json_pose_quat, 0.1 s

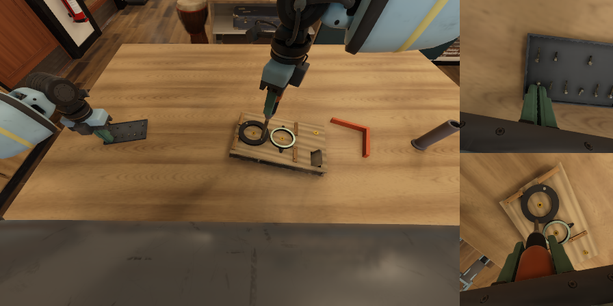R 515 -103 199, 1 1 -100, 86 -51 0, 37. L 536 445 15, 0 0 -100, 8 -100 0, 2. Base. Camera 197 1 487, 51 1 -86, 1 -100 0
{"right": {"position": [0.515, -0.103, 0.199], "rotation": [0.003, -0.868, -0.497, -0.005], "gripper": 0.037}, "left": {"position": [0.536, 0.445, 0.015], "rotation": [0.000, 0.999, 0.040, 0.002], "gripper": 0.002}, "base": [0.000, 0.000, 0.000]}

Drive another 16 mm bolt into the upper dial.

{"right": {"rotation": [0.003, -0.868, -0.497, -0.004], "gripper": 0.000}, "left": {"position": [0.536, 0.445, 0.014], "gripper": 0.000}}
